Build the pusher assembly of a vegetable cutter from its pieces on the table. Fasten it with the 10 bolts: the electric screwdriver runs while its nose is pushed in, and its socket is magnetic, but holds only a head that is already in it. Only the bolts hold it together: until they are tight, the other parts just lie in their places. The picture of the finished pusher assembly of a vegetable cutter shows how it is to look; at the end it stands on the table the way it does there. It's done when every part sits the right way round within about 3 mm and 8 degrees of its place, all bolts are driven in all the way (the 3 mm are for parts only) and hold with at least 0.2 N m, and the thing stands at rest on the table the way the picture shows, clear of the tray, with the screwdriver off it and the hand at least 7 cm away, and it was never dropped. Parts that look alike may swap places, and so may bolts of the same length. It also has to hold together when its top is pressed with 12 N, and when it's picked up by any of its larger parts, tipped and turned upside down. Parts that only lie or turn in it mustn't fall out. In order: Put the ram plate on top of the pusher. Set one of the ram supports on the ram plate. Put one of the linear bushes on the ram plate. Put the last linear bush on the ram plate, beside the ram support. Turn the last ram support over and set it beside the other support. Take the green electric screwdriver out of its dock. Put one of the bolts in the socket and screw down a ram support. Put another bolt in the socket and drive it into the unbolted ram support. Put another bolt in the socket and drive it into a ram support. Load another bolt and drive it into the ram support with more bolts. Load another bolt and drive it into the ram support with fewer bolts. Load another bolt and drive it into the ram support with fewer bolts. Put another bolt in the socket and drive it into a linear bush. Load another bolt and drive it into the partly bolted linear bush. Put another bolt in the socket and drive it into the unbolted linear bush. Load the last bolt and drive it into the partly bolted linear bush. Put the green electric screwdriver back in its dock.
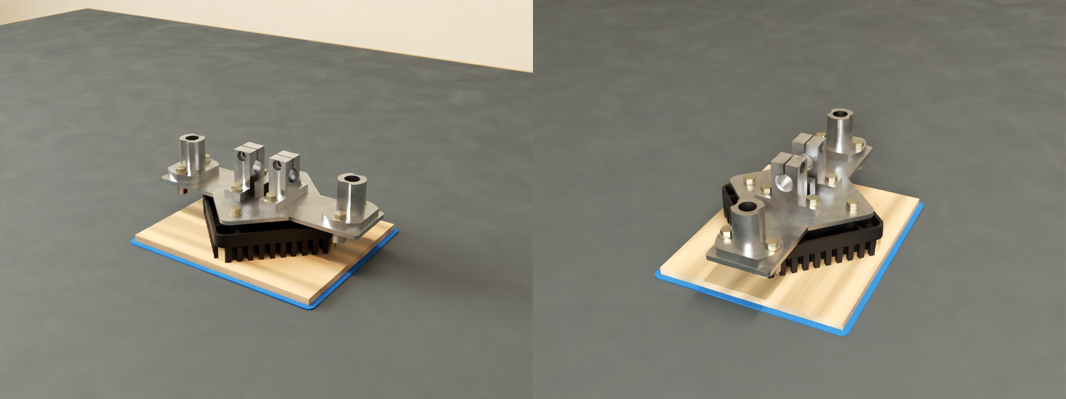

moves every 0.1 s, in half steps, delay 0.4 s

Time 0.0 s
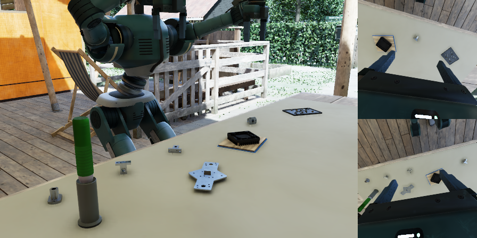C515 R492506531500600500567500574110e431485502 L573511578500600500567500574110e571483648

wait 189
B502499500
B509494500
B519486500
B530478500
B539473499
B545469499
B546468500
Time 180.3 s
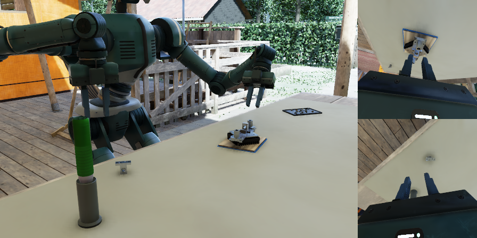C515 R447552448500600500590500544036e376508466 L565566537471581449587500451024e545559620

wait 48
R500500500500502500503 L501500502e504494507
R503502501500508500500 L503498510502500499500
R503506501500516500508 L506494524507500496500e515482524
R504508503500532500500 L511488548514500493500e526464545
R505510504500548500509 L517484568519500488500e535446563
R507512505500558500500 L521478588524500485500e536428578
R509514504500566500500 L523472601528500485500e533418582
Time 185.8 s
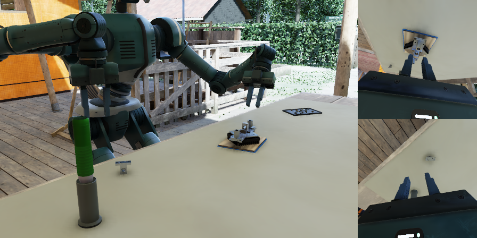C515 R448552448500600500591500542039e376508466 L565566537471581449587500450024e546558621

R509514504500570500500 L525468606530500484500e522416578
R509516504500570500500 L525470606530500484500e514414576
R510516506500570500500 L526472608530500484500e504420570
R508516507500570500505 L528476607530500484500
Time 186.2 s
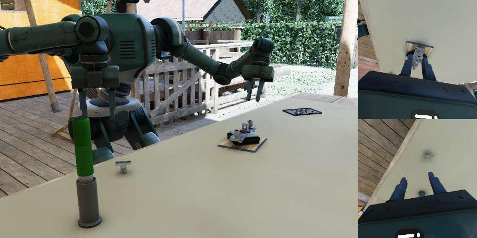C515 R449554449500600500599500511056e376508466 L568563551478589461587499450024e552548633

R508516507500570500500 L524476595527502486500e492448549
R509516504500572500497 L521478579523500488500
R509516504500572500500 L513484556517500489500
R510514506499570498500 L508490534511500495500
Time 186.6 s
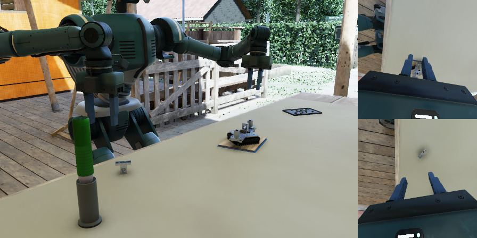C515 R451557450500600501592500461056e378509465 L573557574489598481587500451024e555530650

R510514506500570500500 L504496516505500497500
R510514506500570500500
R512516505500572500500
R512514505500570500500
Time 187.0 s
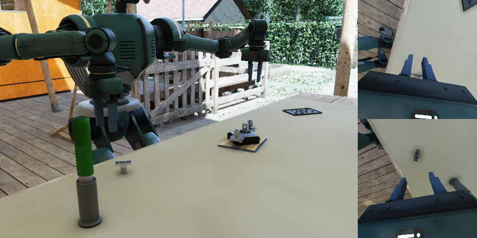C515 R452561451500600501560501420057e379510465 L577552591499600498587500451024e553521658

R509512504500570500500e507496496
R506510504500572500500
R509506504500572500500
R509506504500570500500
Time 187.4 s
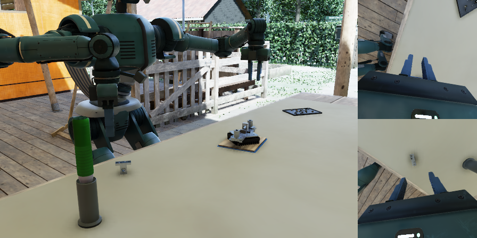C515 R455564452500600500512500401057e380511464 L578551593500600500587500451024e553521659

R509508504500570500500
R510510506500570500500
R510516506498570501500
R509520504498570501500
